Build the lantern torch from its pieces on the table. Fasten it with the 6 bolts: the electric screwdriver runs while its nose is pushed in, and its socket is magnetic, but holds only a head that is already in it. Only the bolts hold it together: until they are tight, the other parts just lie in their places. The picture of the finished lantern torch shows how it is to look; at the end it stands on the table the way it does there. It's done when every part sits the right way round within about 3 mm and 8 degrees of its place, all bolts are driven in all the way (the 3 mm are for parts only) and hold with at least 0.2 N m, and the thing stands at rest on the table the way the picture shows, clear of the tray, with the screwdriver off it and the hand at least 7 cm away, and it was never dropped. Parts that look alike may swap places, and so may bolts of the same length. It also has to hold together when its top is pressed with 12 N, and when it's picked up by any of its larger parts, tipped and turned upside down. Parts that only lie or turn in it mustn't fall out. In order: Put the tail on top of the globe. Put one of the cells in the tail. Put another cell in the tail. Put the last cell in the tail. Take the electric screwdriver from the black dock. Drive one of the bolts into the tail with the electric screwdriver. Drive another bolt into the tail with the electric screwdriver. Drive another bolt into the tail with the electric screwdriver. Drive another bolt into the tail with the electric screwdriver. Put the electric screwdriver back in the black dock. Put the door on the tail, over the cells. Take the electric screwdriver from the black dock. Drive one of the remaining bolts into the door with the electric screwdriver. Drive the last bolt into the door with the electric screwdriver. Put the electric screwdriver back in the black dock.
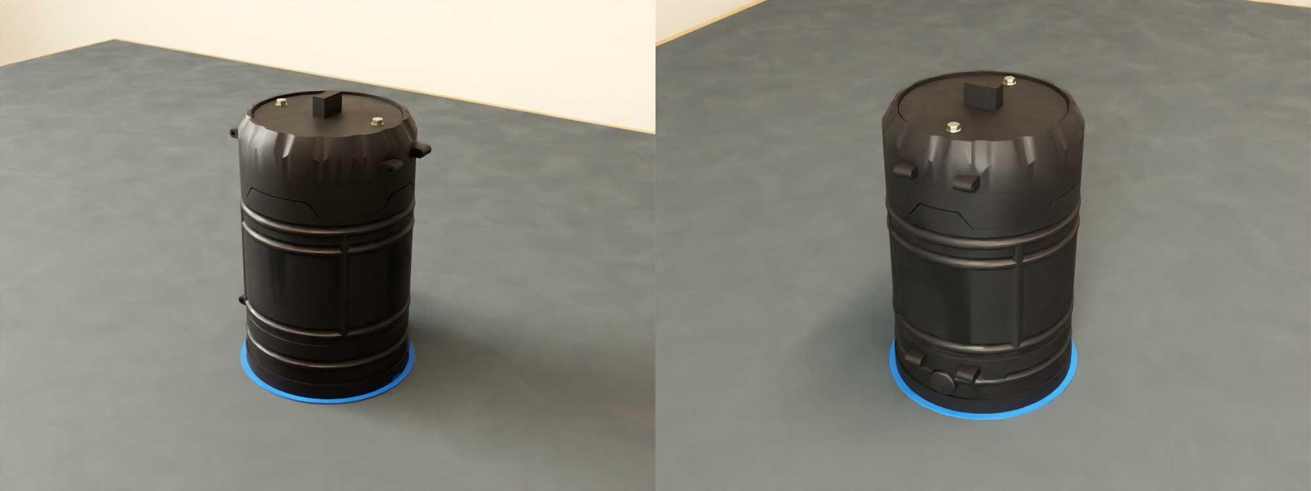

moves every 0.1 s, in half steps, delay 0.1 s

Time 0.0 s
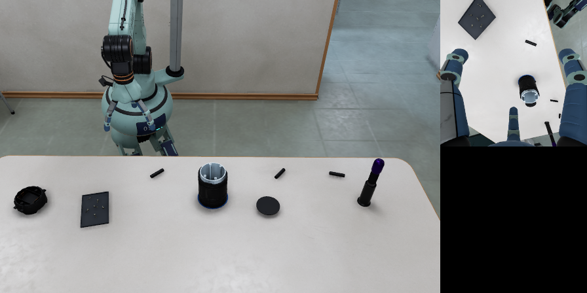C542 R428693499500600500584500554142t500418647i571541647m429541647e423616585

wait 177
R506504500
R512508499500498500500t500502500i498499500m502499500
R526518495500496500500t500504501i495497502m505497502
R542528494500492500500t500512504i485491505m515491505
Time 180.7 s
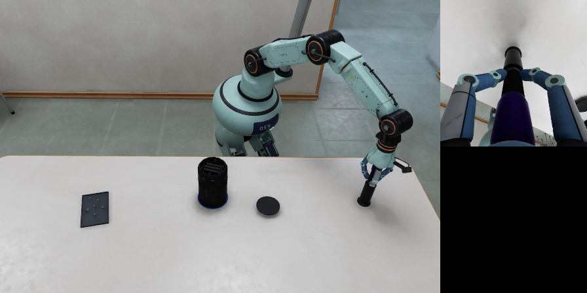C542 R635745484499600501402499482022t500480646i516510645m484509645e590655552

R500466500
R500444500
R502424500
R502414500
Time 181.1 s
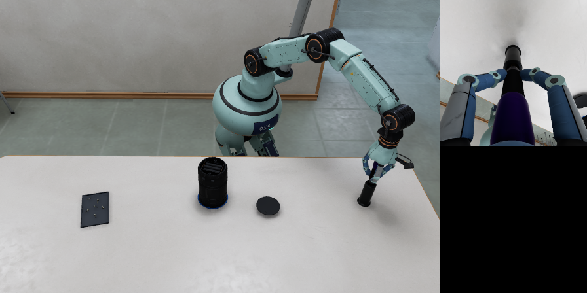C542 R635739484499600501402499482022t500480646i516510645m485509645e589652553

R502408500
R502410498
R500432498500500500500
R500456500
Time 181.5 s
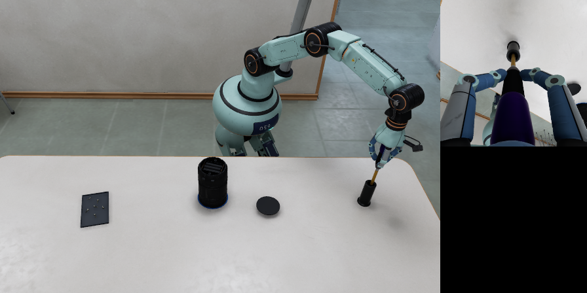C542 R635720484499600501402499482022t500480645i516510645m485509645e588649556

R500478500
R500492500
Rm537480468
hold
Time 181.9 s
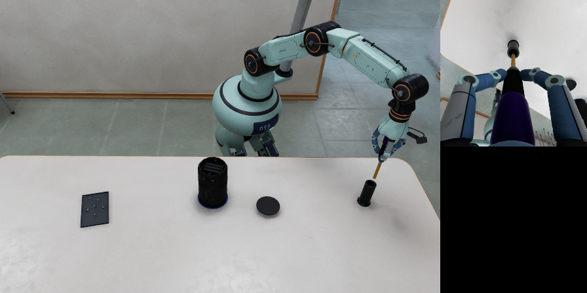C542 R636714484499600500402499482022t500480645i516510645m485509645e588648556

hold
hold
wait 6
R498498500
R488496499
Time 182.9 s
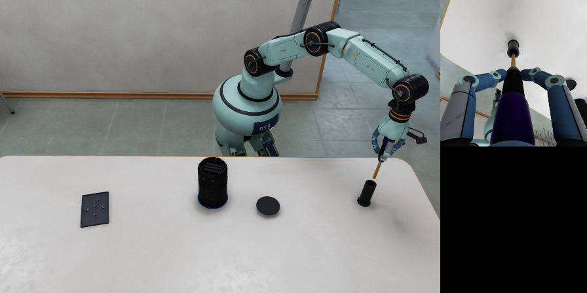C542 R635714484499600501402499482022t500480645i516510646m485509645e588648556

R476492499500498500500
R454488498500494500500
R436484495500490500500
R424482494500484500500
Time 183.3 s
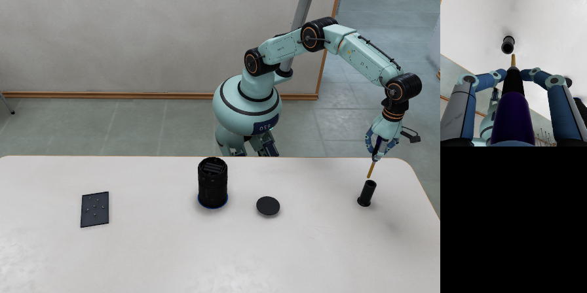C542 R628713483499600501402499479022t500480645i516510646m485509645e584645557

R414480494500480500500
R412480494500478500500
R410482494500478500500
R410484494500480500500
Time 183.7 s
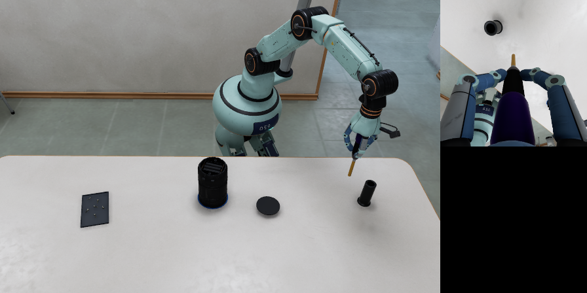C542 R609709482500600500407500464022t500480645i516510646m485509645e575637560

R408484496500480502500
R408486496500480502500
R412486494500482500500
R412486494502482500500
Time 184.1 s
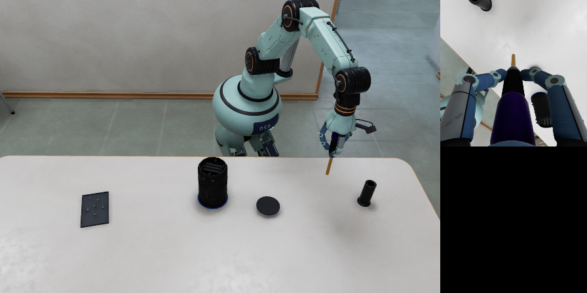C542 R592706481500600500412500452022t500480645i516510646m485509645e567631563

R410484494502482502500
R410486494500482502500
R408486494500482502500
R408488494500482502500i463477468
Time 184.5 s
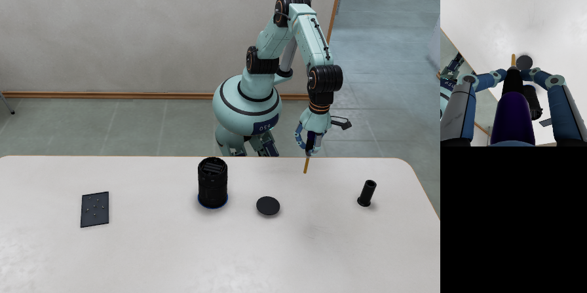C542 R570703479500600500421500439022t500480645i516510646m485509645e560629564

R406488491500482500500
R408488492500482500500
R408488494500482502500
R410488494500482502500
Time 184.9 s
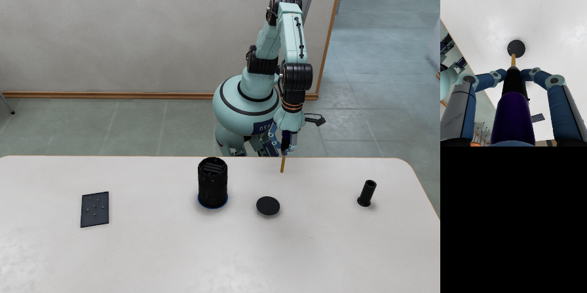C542 R549701478500600500430500428022t500480645i516510646m485509645e553628564

R410488496500482500500
R410488496500480500500
R408488496500480502500
R410490496500480502500
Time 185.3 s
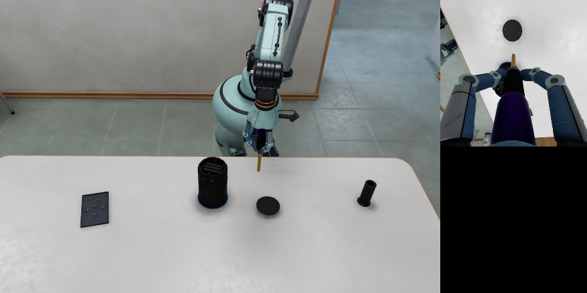C542 R529699477500600500442500419022t500480645i516510646m485509645e546629562

R412490494500478502500
R410490494500476502500
R410490492500474500500
R420492492500476500500
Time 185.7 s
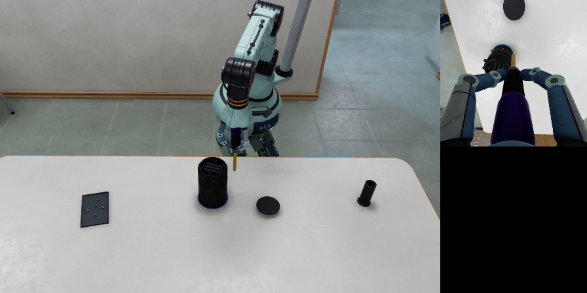C542 R510697475499600500457500410022t500480645i516510646m485509645e538632559

R434494493500478502500
R454494496500484502500
R474496497500492500500t500530481
R488498497500496500500
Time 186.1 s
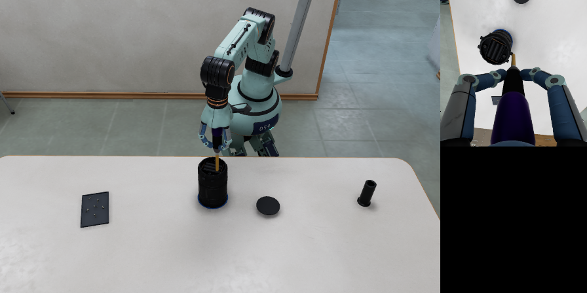C542 R497696474500600500470500405022t500480645i516510646m485509645e530637555

R496498500
R500498500500500502500
hold
hold
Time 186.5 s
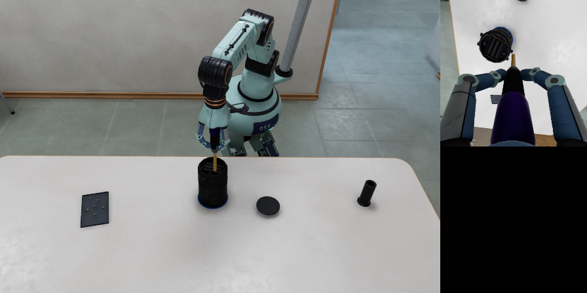C542 R496696474499600500471500404022t500480645i516510646m485509645e529638554

hold
B499499500
B498496500
B496492500
Rm537480468 B493489500
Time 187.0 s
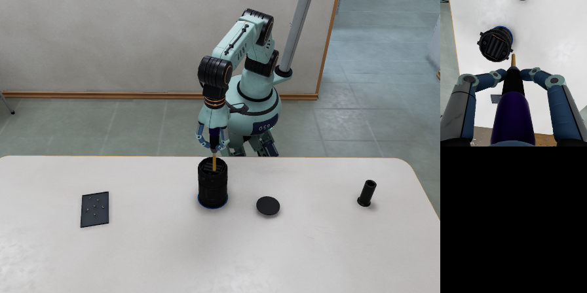C542 R496695474499600500471500404022t500480645i516510646m485509645e529638554

B491486500
B489483500
B487479500
B486476500
